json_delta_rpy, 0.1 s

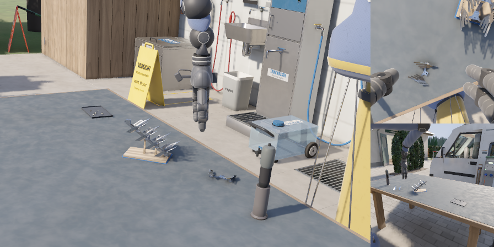R 501 -400 182, 1 13 -99, -70 -70 -9, 104, tips 0 -64 177, 15 62 178, -15 62 178. Base. Camera 1582 558 657, -69 -65 -32, -71 70 8

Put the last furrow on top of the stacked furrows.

{"arm": {"position": {"x": -2.9, "y": 9.2, "z": -0.2}, "rotation": {"roll": -0.7, "pitch": -1.5, "yaw": 7.1}}}
